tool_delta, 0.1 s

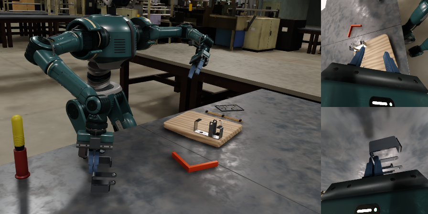R -188 521 864, -5 98 -21, 98 9 16, 3. L 185 339 1510, -32 69 -65, -43 50 75, 54. Base. Camera 1353, 2 33 94, 100 -5 0

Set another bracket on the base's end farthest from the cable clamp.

R540534478498510489497 L501500512501501500500 B500500500
